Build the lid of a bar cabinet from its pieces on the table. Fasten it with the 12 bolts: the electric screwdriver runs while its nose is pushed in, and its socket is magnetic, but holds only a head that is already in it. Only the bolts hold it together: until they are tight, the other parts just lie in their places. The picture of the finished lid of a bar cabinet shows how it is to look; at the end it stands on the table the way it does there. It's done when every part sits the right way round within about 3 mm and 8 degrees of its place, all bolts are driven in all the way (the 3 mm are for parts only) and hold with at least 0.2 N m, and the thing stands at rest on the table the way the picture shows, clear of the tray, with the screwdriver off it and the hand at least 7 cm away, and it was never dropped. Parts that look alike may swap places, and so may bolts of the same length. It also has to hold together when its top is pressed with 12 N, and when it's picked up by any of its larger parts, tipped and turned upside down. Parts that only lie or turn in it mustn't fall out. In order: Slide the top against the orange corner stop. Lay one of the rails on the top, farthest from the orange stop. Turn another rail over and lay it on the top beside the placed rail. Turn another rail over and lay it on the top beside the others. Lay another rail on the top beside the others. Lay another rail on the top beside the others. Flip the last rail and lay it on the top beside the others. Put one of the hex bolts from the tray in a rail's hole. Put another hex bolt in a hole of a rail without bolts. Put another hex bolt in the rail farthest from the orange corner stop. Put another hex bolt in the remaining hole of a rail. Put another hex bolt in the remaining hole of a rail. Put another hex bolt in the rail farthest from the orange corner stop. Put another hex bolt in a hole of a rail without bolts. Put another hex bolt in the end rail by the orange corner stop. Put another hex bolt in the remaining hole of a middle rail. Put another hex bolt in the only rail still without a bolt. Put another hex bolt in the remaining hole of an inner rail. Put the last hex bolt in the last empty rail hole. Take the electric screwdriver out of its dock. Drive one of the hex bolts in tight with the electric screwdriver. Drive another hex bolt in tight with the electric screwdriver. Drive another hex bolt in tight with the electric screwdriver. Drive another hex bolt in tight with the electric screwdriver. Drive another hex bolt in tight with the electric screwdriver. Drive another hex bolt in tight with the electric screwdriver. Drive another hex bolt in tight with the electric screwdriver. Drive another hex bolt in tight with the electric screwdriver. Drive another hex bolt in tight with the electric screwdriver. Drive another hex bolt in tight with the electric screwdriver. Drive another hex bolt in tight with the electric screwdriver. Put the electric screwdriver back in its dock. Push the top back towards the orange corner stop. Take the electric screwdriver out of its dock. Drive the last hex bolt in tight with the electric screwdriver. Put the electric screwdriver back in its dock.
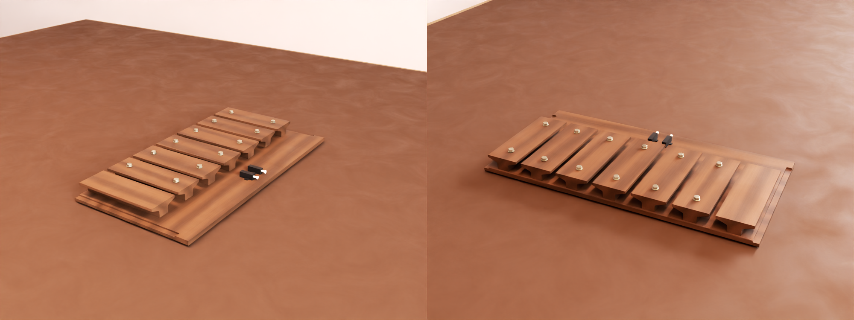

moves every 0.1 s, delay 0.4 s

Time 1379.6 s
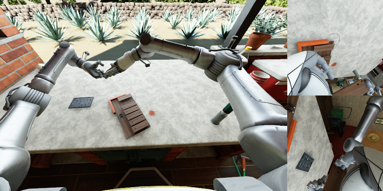C546 R454576379425549543452504412099t509494634i526610636m507609636r489547561e578546336 L440578384591472468474404510030t514481622i517418624m507453580r489456571e385572311

R505512493488506487500t498515502e485484501 L490488495509502517500
R505511493488507487500t498515502 L490488495510503517500
R505511493489507487500t498515502 L491488495510503517500e494474497
R505515494489507488500t498515502 L491489495509502517500
